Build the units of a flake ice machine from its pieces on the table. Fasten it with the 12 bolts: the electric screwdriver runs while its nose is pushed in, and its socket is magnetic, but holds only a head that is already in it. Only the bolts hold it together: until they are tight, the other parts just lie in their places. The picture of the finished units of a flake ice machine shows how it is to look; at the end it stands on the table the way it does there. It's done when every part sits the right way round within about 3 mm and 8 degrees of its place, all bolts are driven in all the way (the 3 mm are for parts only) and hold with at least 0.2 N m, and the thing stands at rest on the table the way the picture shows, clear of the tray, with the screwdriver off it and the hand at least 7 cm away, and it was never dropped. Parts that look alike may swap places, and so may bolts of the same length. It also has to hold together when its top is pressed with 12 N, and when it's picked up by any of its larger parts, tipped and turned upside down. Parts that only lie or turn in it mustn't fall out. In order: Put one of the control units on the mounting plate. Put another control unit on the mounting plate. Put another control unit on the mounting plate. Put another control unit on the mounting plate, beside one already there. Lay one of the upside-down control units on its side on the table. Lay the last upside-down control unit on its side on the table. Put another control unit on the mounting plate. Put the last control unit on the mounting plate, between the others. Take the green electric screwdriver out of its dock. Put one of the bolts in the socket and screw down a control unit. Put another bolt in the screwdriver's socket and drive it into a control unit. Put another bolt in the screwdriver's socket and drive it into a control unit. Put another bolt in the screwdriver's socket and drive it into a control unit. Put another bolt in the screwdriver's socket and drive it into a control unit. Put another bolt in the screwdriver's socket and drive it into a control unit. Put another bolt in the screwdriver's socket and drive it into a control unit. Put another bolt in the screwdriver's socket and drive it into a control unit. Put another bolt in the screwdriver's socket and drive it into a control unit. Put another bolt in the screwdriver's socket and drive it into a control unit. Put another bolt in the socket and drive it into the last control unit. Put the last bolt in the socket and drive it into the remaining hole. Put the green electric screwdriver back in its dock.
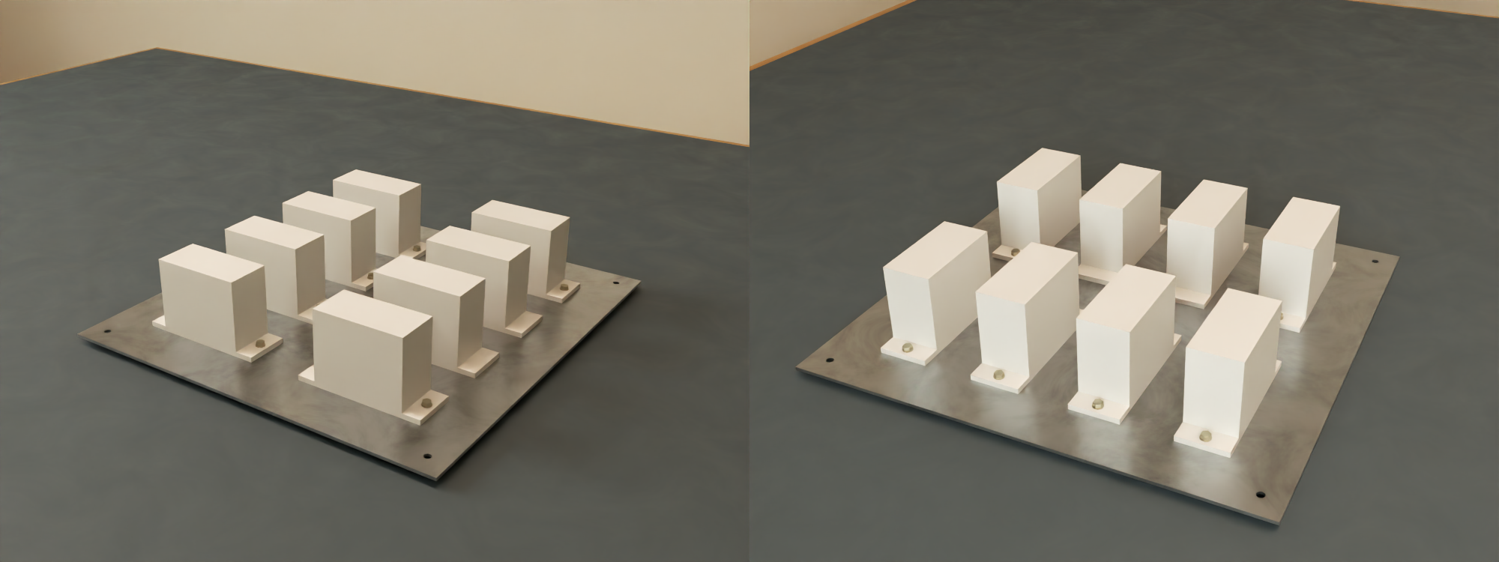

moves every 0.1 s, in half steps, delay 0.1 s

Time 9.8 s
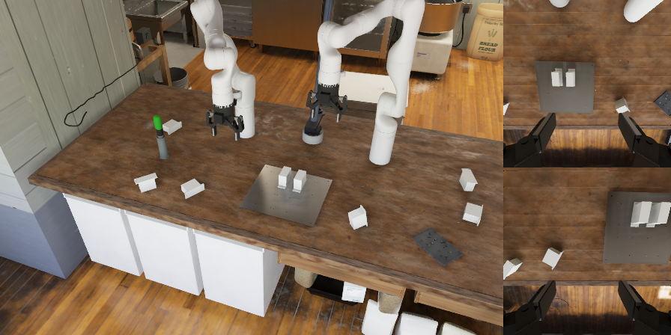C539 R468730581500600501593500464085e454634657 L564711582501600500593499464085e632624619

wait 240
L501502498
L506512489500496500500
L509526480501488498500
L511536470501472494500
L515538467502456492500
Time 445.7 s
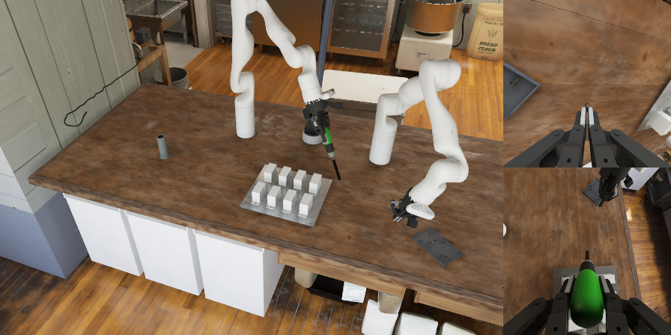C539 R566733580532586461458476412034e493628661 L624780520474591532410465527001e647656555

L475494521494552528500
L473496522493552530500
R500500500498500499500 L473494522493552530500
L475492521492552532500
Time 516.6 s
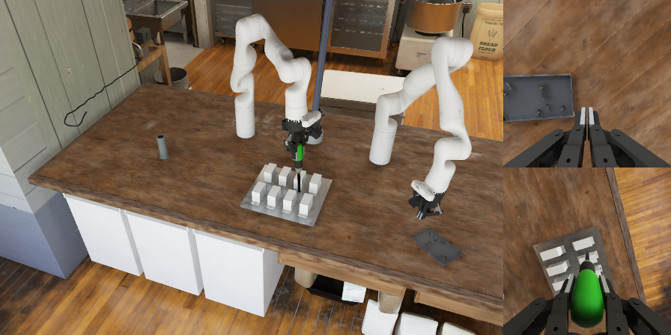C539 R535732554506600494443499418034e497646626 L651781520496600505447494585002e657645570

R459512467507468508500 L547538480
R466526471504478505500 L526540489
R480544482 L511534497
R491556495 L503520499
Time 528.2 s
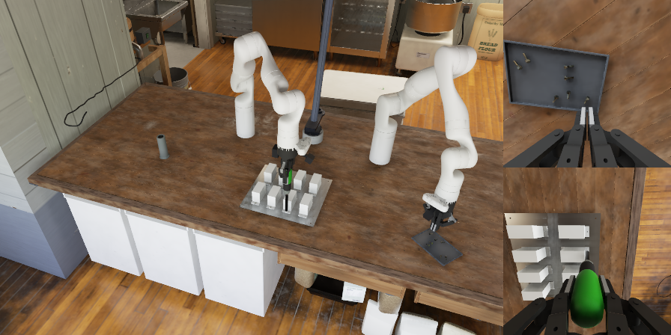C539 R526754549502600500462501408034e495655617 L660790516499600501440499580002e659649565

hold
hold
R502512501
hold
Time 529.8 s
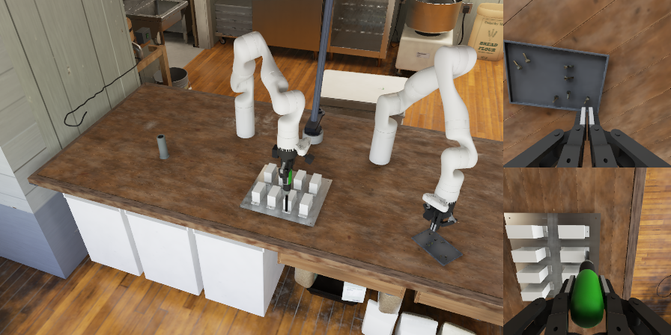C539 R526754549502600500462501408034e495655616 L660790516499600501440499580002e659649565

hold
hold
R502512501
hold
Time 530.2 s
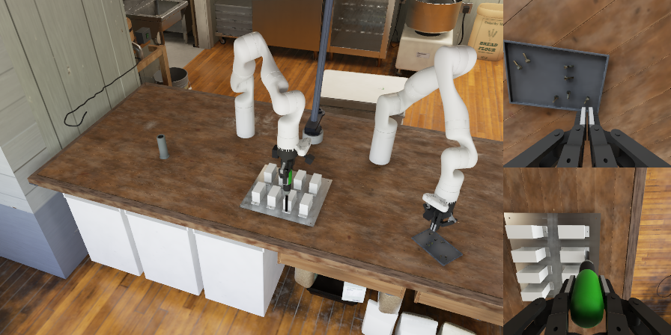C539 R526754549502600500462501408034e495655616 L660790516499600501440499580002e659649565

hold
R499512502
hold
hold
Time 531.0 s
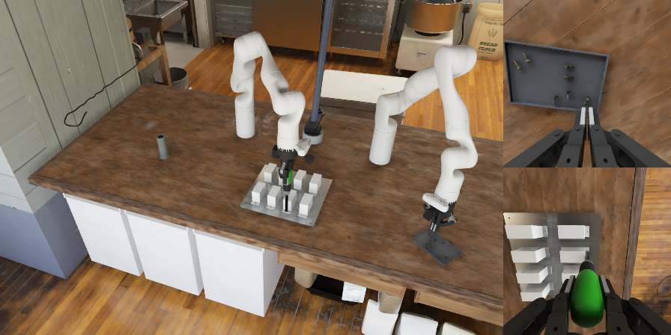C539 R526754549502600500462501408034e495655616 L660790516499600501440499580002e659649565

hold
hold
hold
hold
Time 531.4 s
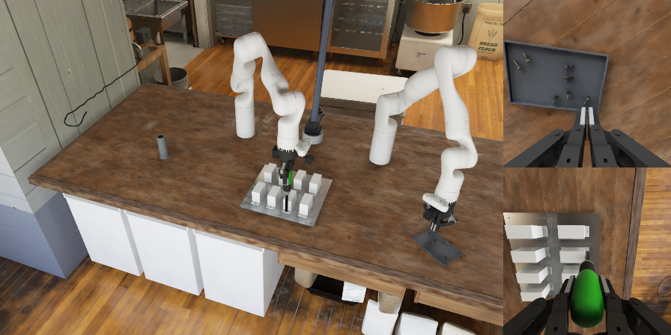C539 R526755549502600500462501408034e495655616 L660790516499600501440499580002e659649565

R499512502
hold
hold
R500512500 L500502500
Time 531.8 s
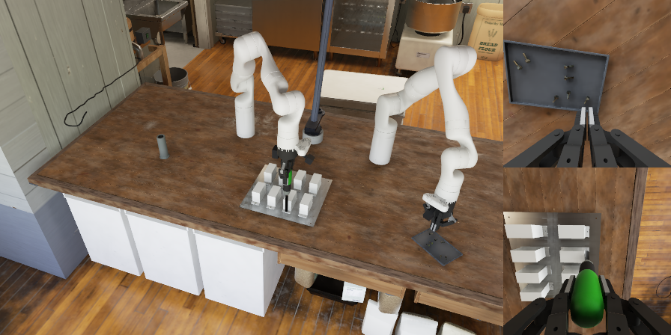C539 R526755549502600500462501407034e495655616 L660790516499600501440499580002e659649565

L498506499500498500500
L498514499501496498500
L498516499
L496514498
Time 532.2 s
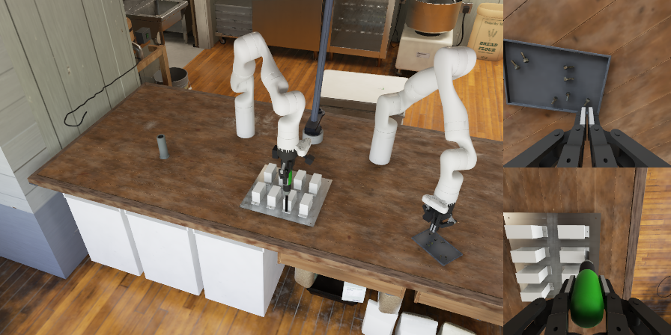C539 R526755549502600500462501408034e495655616 L660793516500600501439499579002e659650563

L492508494
L487504491
L486500488
L488500489
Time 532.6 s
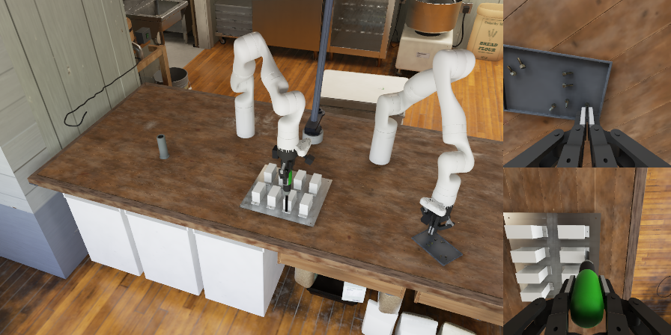C539 R526755549502600500462501408034e495655616 L658794514500600501439499579002e657651561

L491498491
L497496496
L502490501500504500500
L503486499499512502500
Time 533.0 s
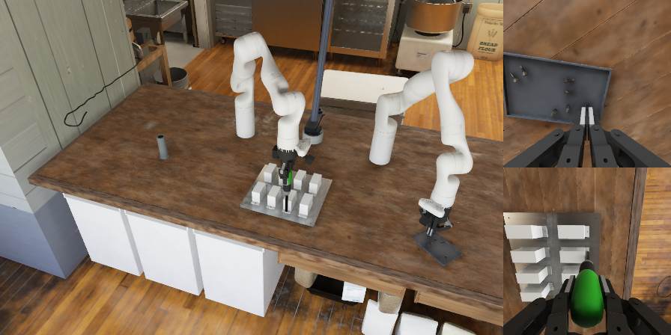C539 R526755549502600500462501408034e495655616 L657793513500600501440499580002e656651561

L503488499499522502500
L503494499500528500507
L501496498500530500500
L504496497500530500500
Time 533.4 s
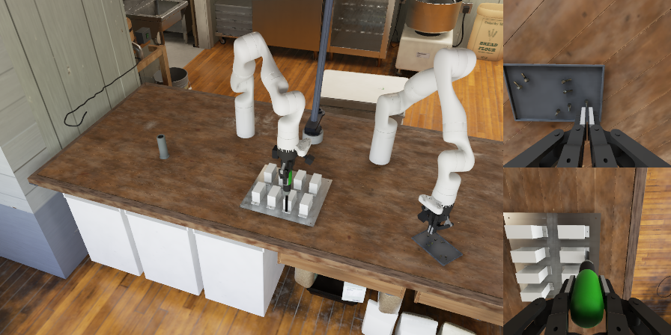C539 R526755549502600500462501408034e495655616 L657791513500600501455499589004e659651563

L501496498500524500500
L502498501500516500500
L500498500500508500500
hold
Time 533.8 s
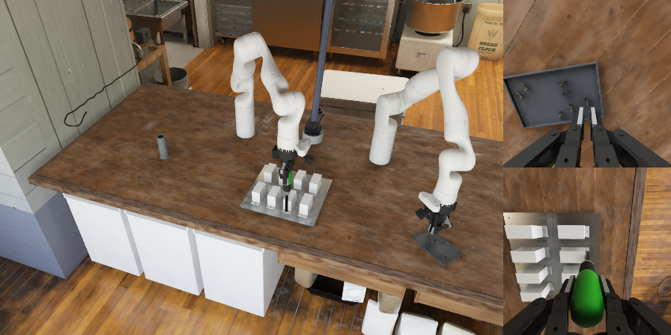C539 R526755549502600500462501408034e495655616 L658790513500600501467499595008e661651564

hold
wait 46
L500502500500498500500
L499504502500488500500
L499506502500480500500
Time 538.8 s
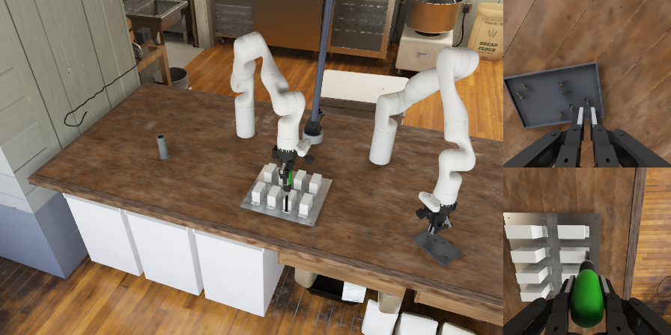C539 R526755549502600500462501408034e495655616 L658791513500600501464499593008e661651563

L499506502500474500500
L499508502500474500500
L499510502500474500500
L497512501500476500500
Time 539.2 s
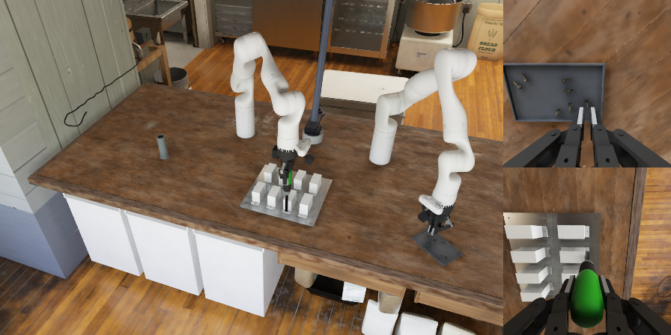C539 R526755549502600500462501408034e495655616 L657792513500600501448499585008e658651562

L499512502500486500500
L501512503
L500510500
L501508498
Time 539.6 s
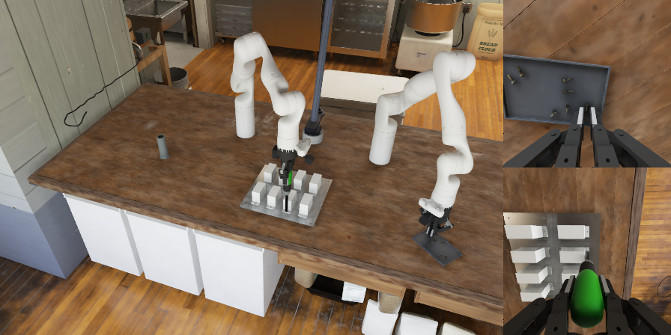C539 R526755549502600500462501408034e495655616 L657795513500600501442499582008e658652561

hold
L501506498
hold
L500508500500500500495
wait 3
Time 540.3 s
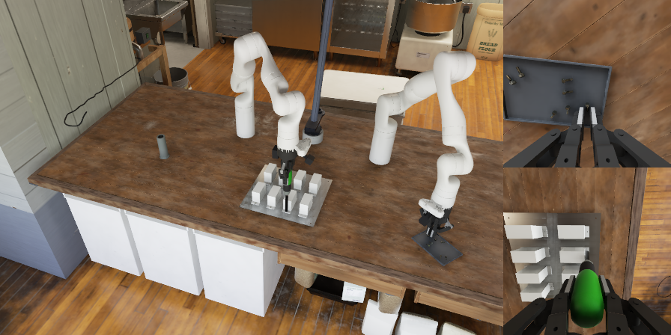C539 R526755549502600500462501408034e495655616 L657795513500600501442499582003e658652561

L501502498
hold
hold
L500502500
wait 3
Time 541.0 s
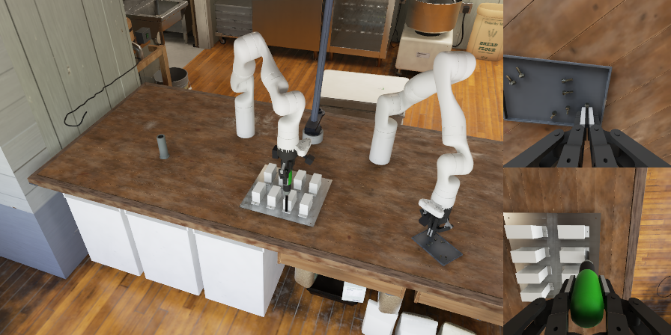C539 R526755549502600500462501408034e495655616 L657795513500600501442499582001e658652561

hold
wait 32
R500502500 L499490502
R502488501 L498474504
R500464500 L483462511501502503500
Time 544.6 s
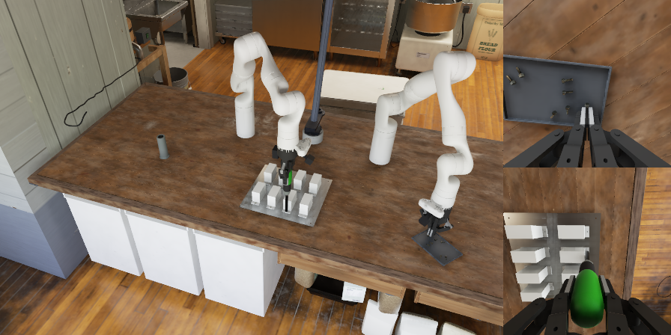C539 R526754549502600500462501408034e495655616 L657794514500600501442499582001e658651562

R500440500 L462452525502504505500
R501414498 L441458539502514513500
R504418500 L428466546504524522500
R514434508499500497500 L426484554506532531500
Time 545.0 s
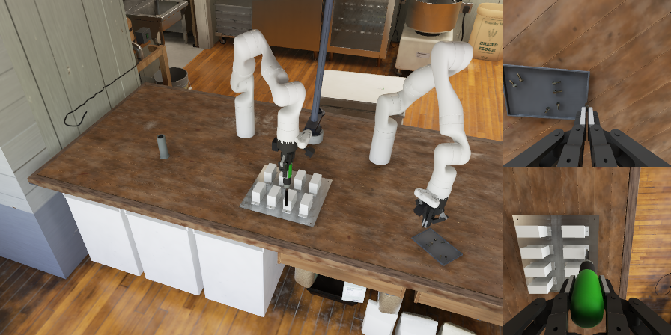C539 R526742549502600500462501408034e495653619 L648785519493600502448495586001e659645570

R530450516497500494500 L425484551506536535500
R547472527494500486500 L426482549502538539500
R560486536492500473500 L423482552500538543500
R563490540491500466500 L422482554497538544500
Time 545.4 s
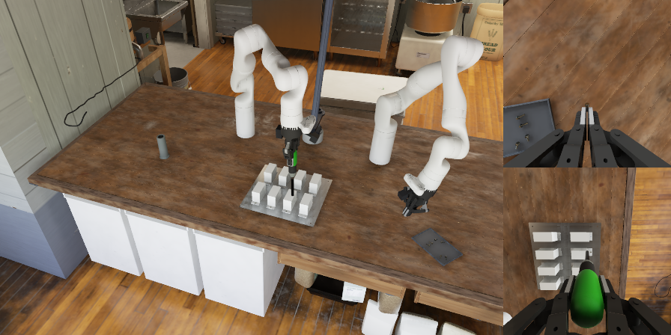C539 R534734553509600498462501408034e493647625 L633781530471595509475483595001e672647574

R564490541488500462500 L419480554496538546500
R568492543488500462500 L419482554493536546500
R567492540488500462500 L419482554491534547500
R560492536492500468500 L419484554489532546500
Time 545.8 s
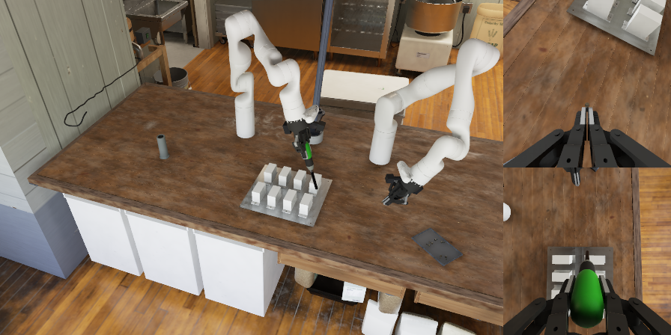C539 R548733561535593490463504407034e484638636 L616777541447583517506484599001e689655574

R551494532493500474500 L418484556487530545500e576570488
R539496525495500484500 L415484554487522536500
R526498519498500492500 L415486550492512523500
R515496510 L421490542496504512500
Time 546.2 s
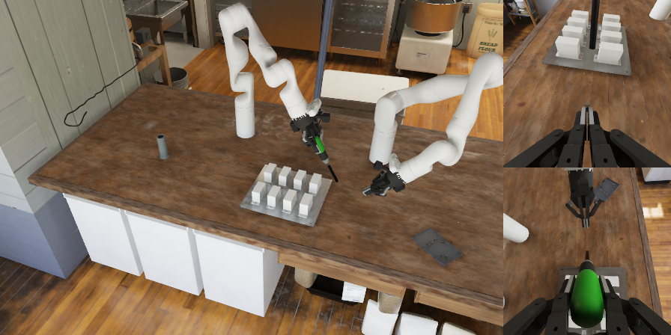C539 R558733567548586486464505407034e481636641 L599774553430568522527498596001e699665571

L431494531500502504500
L449496518
L467498512
L484500505
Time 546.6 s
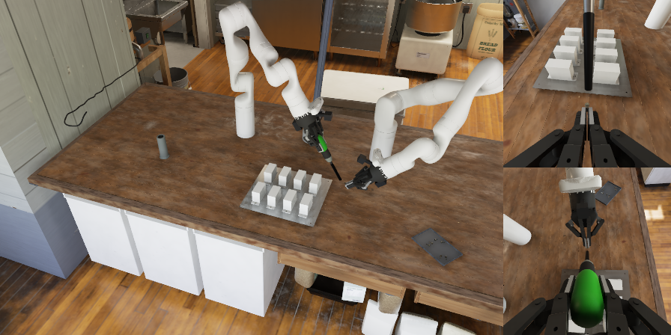C539 R559733568549586486464506407034e482636641 L587773558428566523529499596001e694666567

L492500502
hold
hold
hold
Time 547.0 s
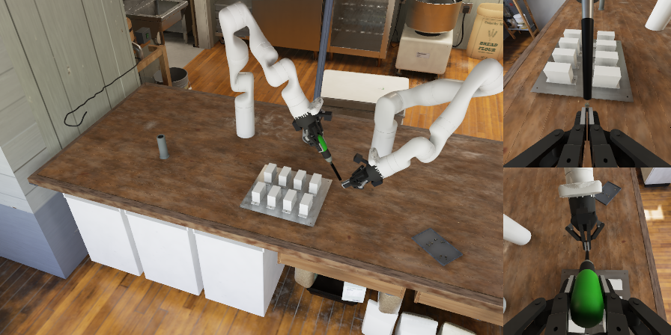C539 R559733568549586486464506407034e481636641 L585772559428566523529499596001e694666566

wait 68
R502500501
R504506500
R505510498
R505512498
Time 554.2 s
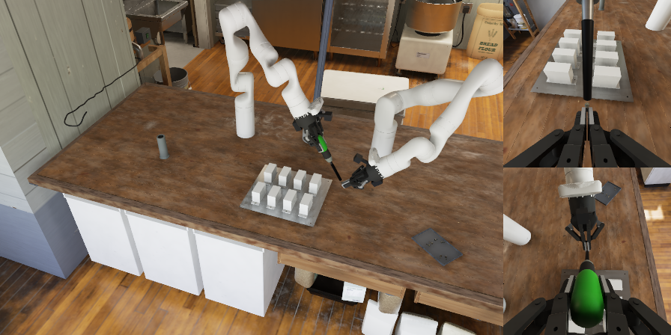C539 R560734568549586486464506407034e482636640 L585772559428566523529499596001e694666566

R505508498
R505508498
R504506497502506496500
R503504499509518496500 L500498500
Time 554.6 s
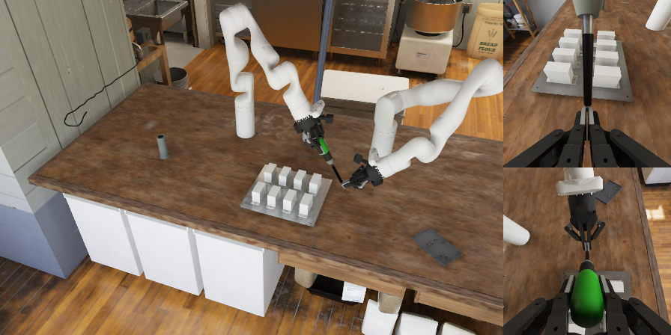C539 R560735568549586486464506407034e482637639 L585773559428566522529499596001e694666566

R502502501514526496500
R501498503516530495500
R499500502516532495500
R500500500518532496500
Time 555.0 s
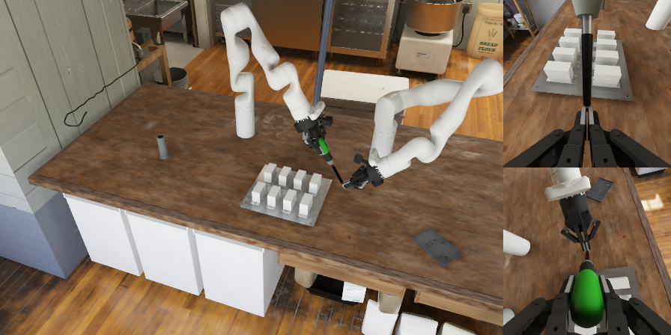C539 R561735568549586485447516417034e484636640 L585773559428566522529499596001e694666566

R502500501518530496500
R500500500516530495500
R500500500516532495500
R500498500518532496500
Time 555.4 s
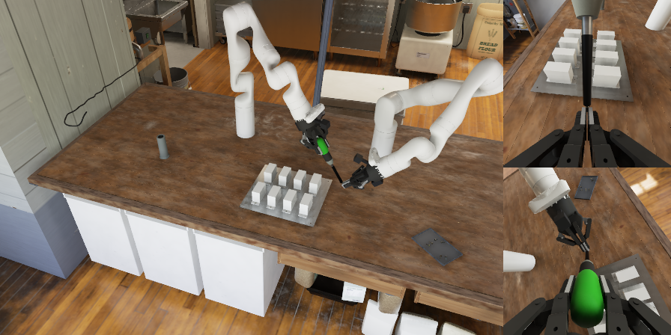C539 R561735568549586485431528433034e486636641 L585773559428566522529499596001e694666566

R500498500516532495500
R500500500516532495500
R500498500516532495500
R500496500516530495500
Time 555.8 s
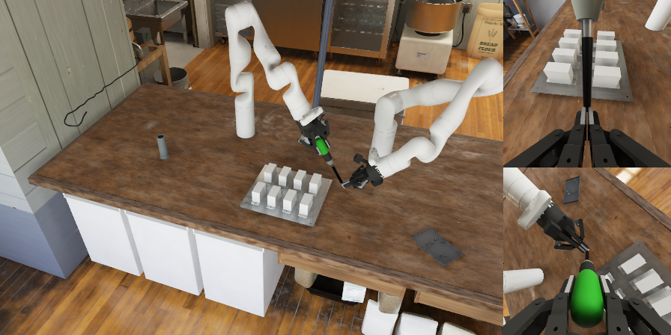C539 R562735568548586485419538455034e488635642 L585772559428566523529499596001e694666566

R498498499516530495500
R501498498518532496500 L500500500
R501500498518532496500
R500500500516532495500
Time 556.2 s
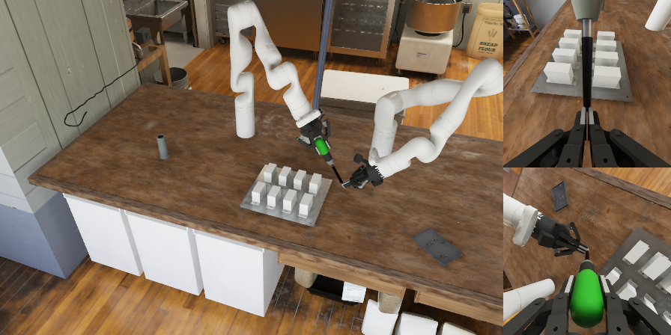C539 R562735568548586484413545480034e490635643 L585772559428566523529499596001e694666566

R502500501516530495500
R502500501516530495500
R503500499518532496500
R500500500516532495500
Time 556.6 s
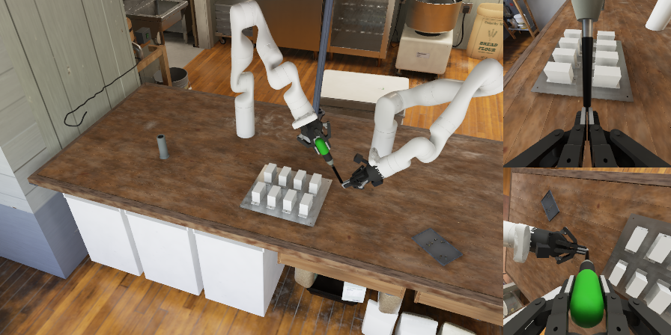C539 R562735567547587484413549505034e492635643 L585772559428566522529499596001e694666566

R500500500516530495500
R500500500516530495500
R501500498515526497500
hold
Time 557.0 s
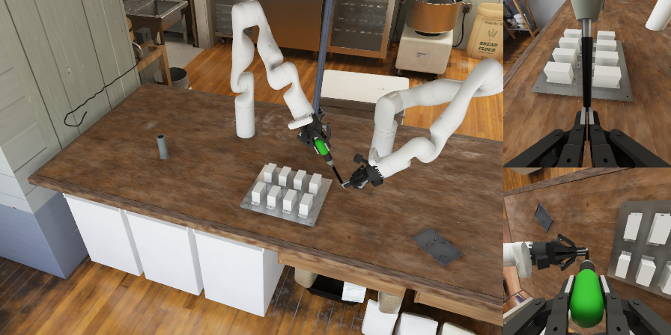C539 R563734567547587484419549530034e494634644 L585772559428566523529499596001e694666566

hold
hold
hold
Re488500496
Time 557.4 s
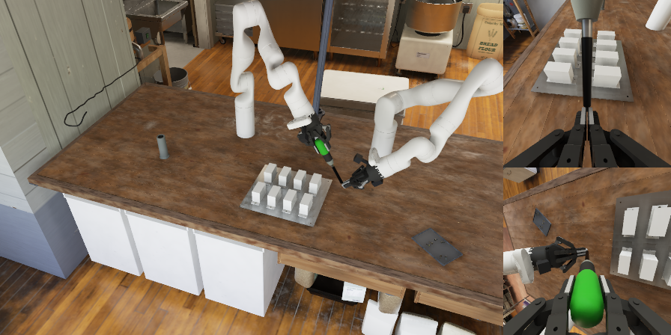C539 R563734567547587485420549534034e494635644 L585772559428566522529499596001e694666566

hold
hold
hold
R500500500500502500500
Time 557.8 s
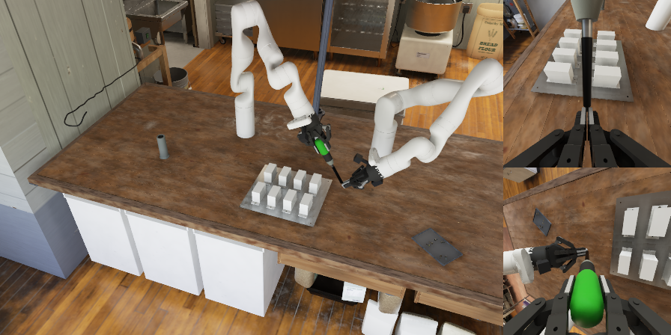C539 R563735567547587485420549534034e493635643 L585772559428566522529499596001e694666566

hold
hold
hold
hold
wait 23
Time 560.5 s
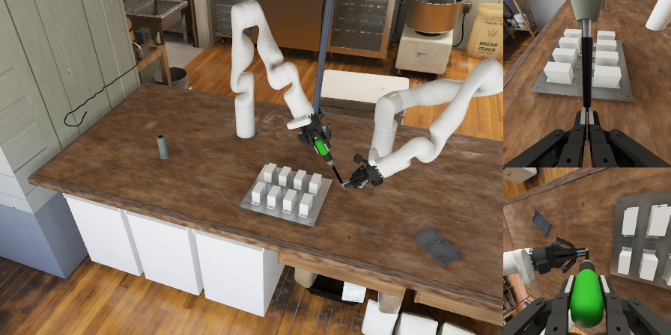C539 R563735567547587484420549535034e493635643 L585772559428566522529499596001e694666566

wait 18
R500500500
hold
hold
hold
hold
hold
hold
hold
hold
hold
hold
hold
hold
hold
hold
hold
hold
hold
L500500500500500500505
hold
hold
hold
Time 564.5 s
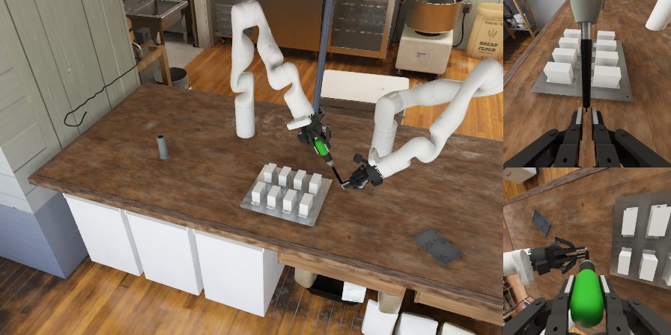C539 R563735567546587484420549535034e493635643 L585772559428566522529499596011e694666566

R497494501 L504500497
R490486502 L517500493
R478478502497496501500 L535500485
R470480502493480510500 L557500469500498500500
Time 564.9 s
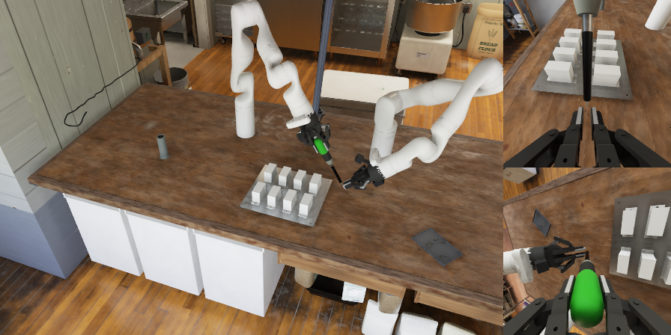C539 R561733567546587484419549533034e492634645 L589772557428566522529499596011e696666568

R466486500486464518500 L571502456502496496500
R470496500483452523500 L577506441507490488500
R472500501482446525500 L576508434512486477500
R474500502485444524500 L574510429515478467500
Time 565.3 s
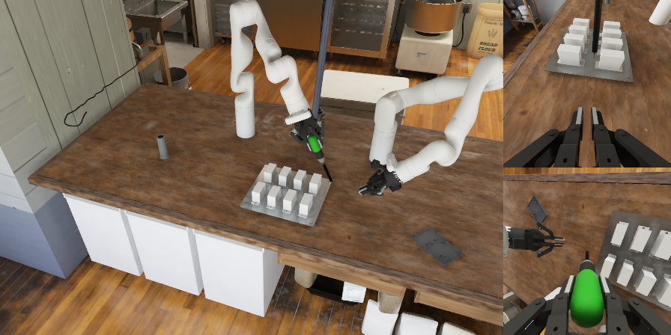C539 R554732568537592488407538501034e492634644 L604773546432571520522493597011e697663572

R475498500485444524500 L571510431515472463495
R476500498488444523500 L570512433514468460500
R479500500490444522500 L573514435514466457500
R477500501490444522500 L577512437511464458500
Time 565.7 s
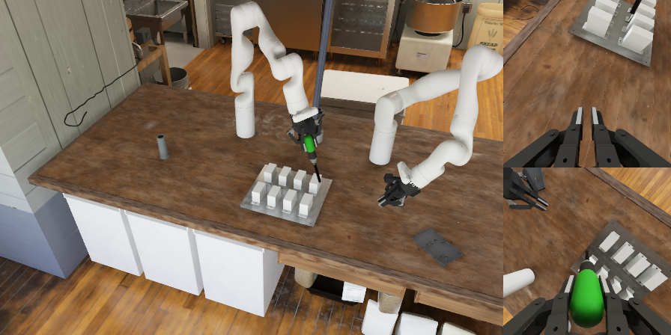C539 R548732568525596492411520460034e493636640 L619776532449585516496479598001e683653571

R475498500493444521500 L579510438508462459500
R475500500496442520500 L583510442505460460500
R475498500498442521500 L585510448503462461500
R478500502499442520500 L589510452500462462500
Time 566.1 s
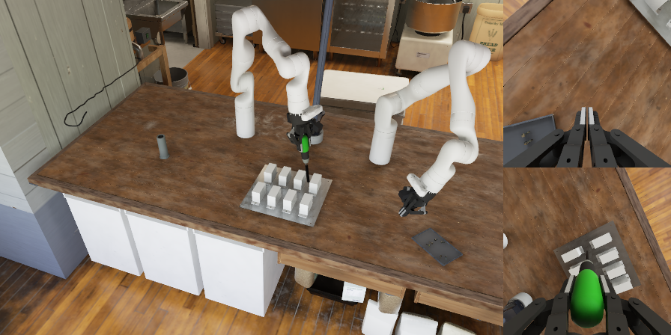C539 R542732569513599496433506426034e494639637 L636778520471595509464480591002e670648570

R478502502500446518500 L588510454499462463500
R475508500501456514500 L591508456497462467500
R475520500502468510500 L592508458495464468500
R480538499502484505500 L586514462495472475500
